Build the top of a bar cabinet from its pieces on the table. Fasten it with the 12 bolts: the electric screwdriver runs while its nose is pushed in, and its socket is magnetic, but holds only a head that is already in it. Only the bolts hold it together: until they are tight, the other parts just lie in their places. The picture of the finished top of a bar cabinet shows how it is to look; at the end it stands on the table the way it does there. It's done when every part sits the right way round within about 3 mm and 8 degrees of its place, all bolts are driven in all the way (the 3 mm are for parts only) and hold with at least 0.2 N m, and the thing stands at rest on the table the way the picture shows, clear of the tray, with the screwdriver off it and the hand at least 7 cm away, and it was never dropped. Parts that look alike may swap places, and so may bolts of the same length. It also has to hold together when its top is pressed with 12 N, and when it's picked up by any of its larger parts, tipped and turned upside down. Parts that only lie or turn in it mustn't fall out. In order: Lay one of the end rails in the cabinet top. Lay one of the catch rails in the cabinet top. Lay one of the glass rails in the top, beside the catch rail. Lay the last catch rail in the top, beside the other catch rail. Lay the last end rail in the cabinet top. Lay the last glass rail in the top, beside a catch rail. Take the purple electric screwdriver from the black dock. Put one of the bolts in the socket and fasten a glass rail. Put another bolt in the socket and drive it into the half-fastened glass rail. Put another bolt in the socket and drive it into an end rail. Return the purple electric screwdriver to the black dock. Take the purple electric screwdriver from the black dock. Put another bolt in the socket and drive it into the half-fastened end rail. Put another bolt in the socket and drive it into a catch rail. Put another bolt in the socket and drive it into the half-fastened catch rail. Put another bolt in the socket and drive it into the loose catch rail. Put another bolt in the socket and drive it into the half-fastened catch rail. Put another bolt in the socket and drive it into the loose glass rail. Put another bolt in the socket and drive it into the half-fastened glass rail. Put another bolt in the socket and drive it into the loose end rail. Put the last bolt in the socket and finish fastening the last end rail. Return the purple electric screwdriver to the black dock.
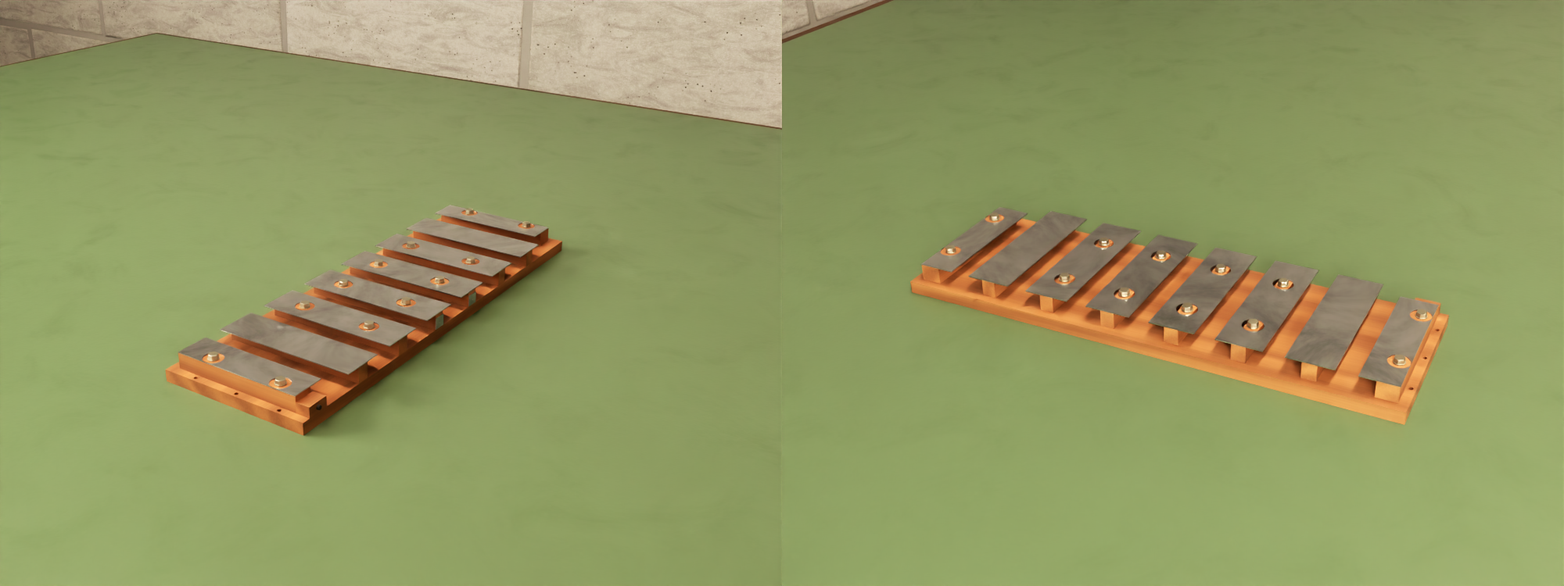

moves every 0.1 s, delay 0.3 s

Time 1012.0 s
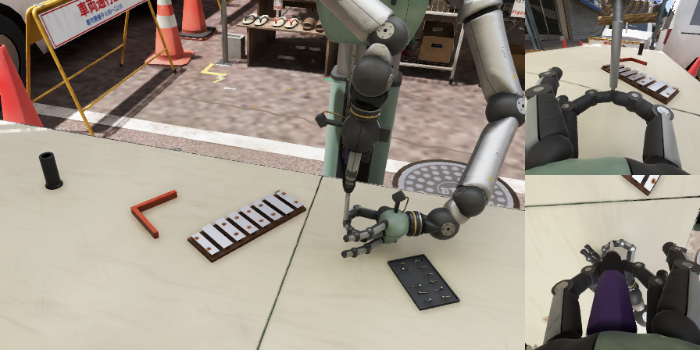C533 R548649473495600506527496596022t500479644i523577645m500518645r477578645e518549532 L547684474400500498498500600000t500508629i523422645m500494631r477422645e653638533

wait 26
R499498502
R499497502
R500496502
hold
hold
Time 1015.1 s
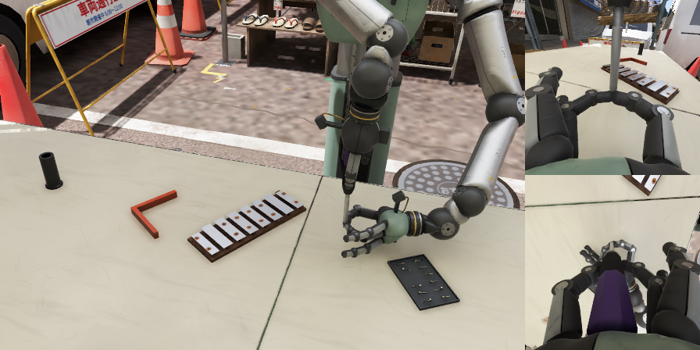C533 R548649473495600506526496596022t500479644i523577645m500518645r477578645e518549532 L547684474400500498498500600000t500508629i523422645m500494631r477422645e653638533

R499498502
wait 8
R499497502
R499496502500499500500
R499495501500498500500
R499496501500496500500
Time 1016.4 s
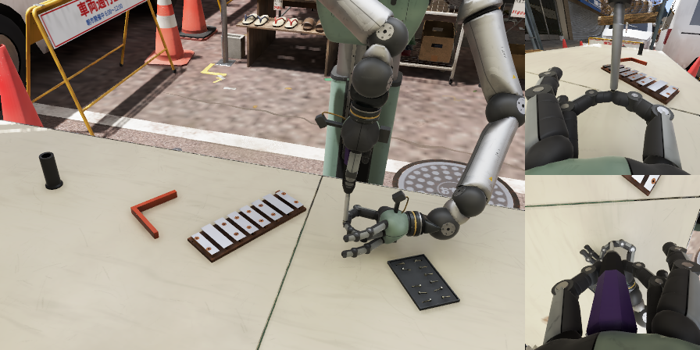C533 R548649473495600506527496596022t500479644i523577645m500518645r477578645e518549532 L547684474400500498498500600000t500508629i523422645m500494631r477422645e653638533

R499497502500495500500
R499498502500496500500e501506498
hold
hold
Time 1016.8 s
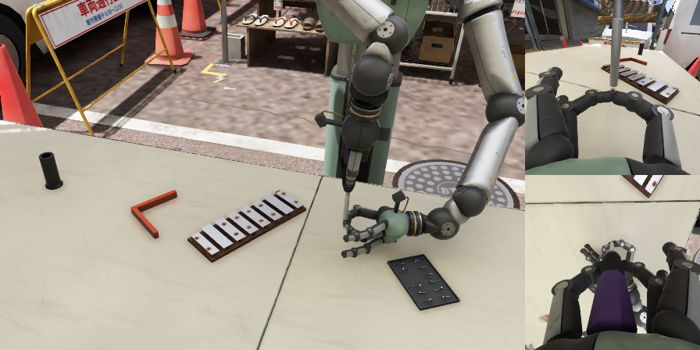C533 R548648473494600506521495598022t500479644i523577645m500518645r477578645e518548533 L547684474400500498498500600000t500508629i523422645m500494631r477422645e653638533

hold
hold
hold
hold
hold
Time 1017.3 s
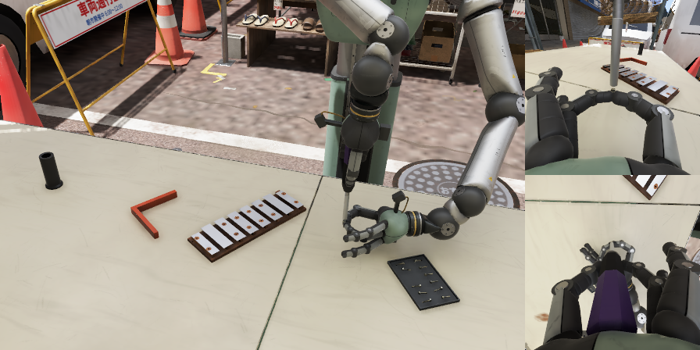C533 R547648473494600506520495598022t500479644i523577645m500518645r477578645e518549532 L547684474400500498498500600000t500508629i523422645m500494631r477422645e653637533

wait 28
Rm500465481
hold
hold
hold
hold
hold
hold
hold
hold
hold
hold
hold
hold
hold
hold
hold
hold
hold
hold
hold
hold
R500499502
R500500502
R500502502
R500503502
R500502502
hold
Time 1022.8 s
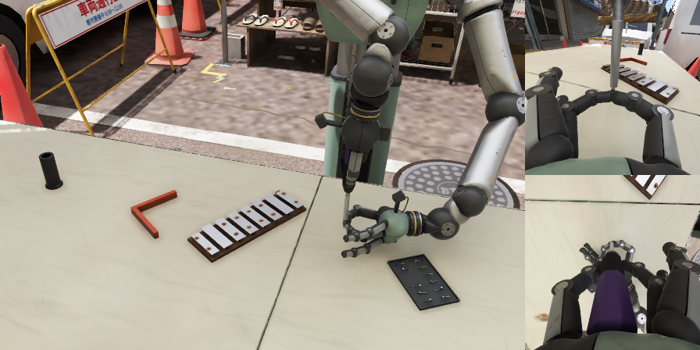C533 R548649473494600506520495598022t500479644i523577645m500518645r477578645e518550532 L547684474400500498498500600000t500508629i523422645m500494631r477422645e653637533

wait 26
R499498502
R499496501
R499496501
hold
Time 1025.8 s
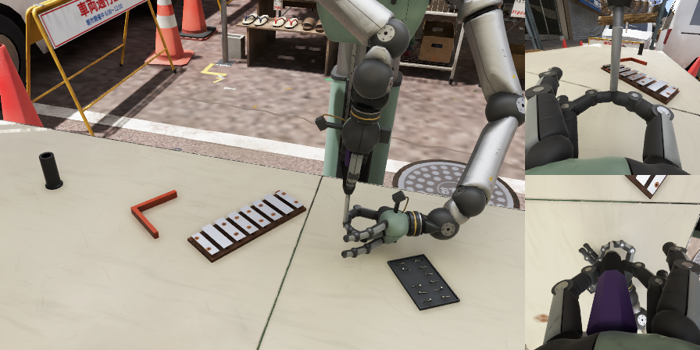C533 R548650473494600506520495598022t500479644i523577645m500518645r477578645e518550532 L547684474400500498498500600000t500508629i523422645m500494631r477422645e653637533

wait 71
R499497502
hold
R499496502500502500500
R499496502500504499500
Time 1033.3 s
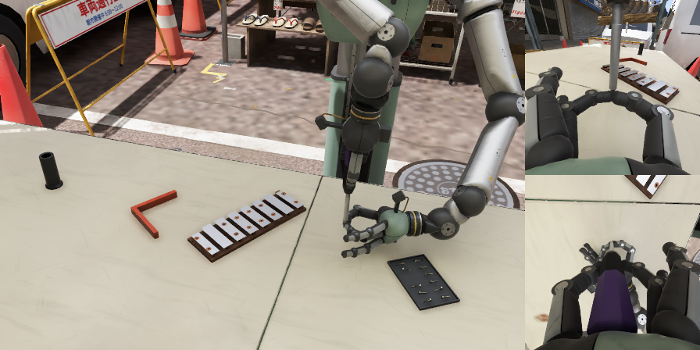C533 R548649473494600506520495598022t500479644i523577645m500518645r477578645e518550532 L547684474400500498498500600000t500508629i523422645m500494631r477422645e653637533

R499496502500505499500
R499497502500506500500
hold
R499498502500502500500
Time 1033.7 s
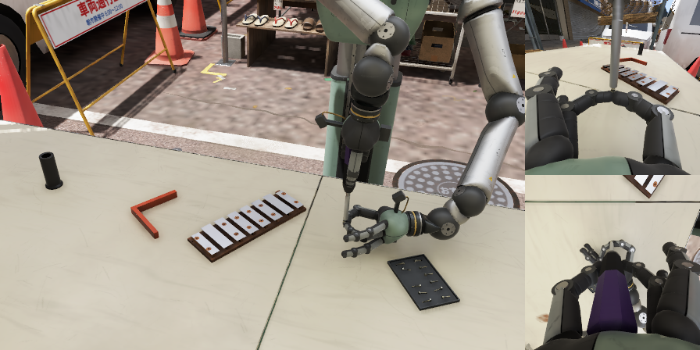C533 R548648473495600506524495597022t500479644i523577645m500518645r477578645e517550532 L547684474400500498498500600000t500508629i523422645m500494631r477422645e653637533

hold
hold
hold
hold
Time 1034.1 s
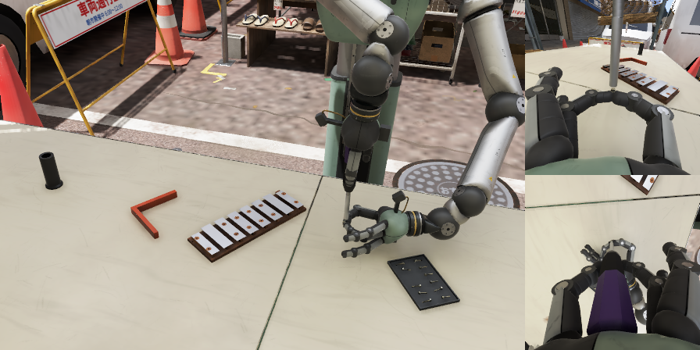C533 R548648473495600507529495596022t500479644i523577645m500518645r477578645e517550532 L547684474400500498498500600000t500508629i523422645m500494631r477422645e653637533

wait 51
R499499503
R499501503
R500503502
R499504501
R499502502
hold
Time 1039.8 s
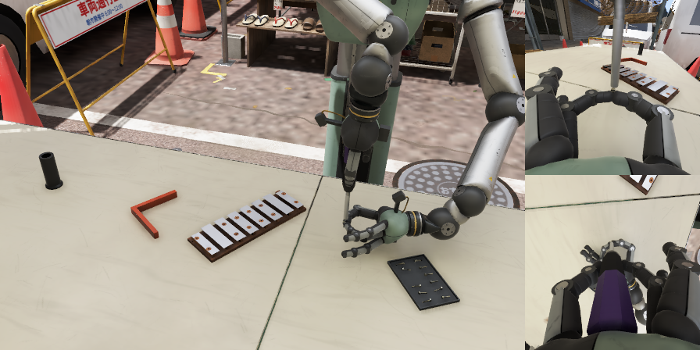C533 R548649473495600507529495596022t500479644i523577645m500518645r477578645e517551532 L547684474400500498498500600000t500508629i523422645m500494631r477422645e653637533

hold
hold
hold
hold
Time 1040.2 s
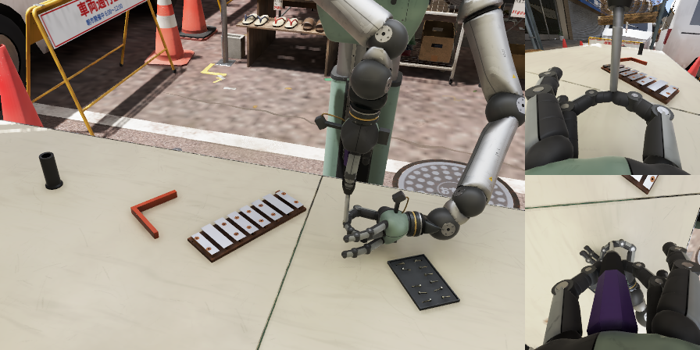C533 R548650473495600507529495596022t500479644i523577645m500518645r477578645e517551532 L547684474400500498498500600000t500508629i523422645m500494631r477422645e653637533

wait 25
R499497502
hold
R499497501m500465480
hold
hold
hold
hold
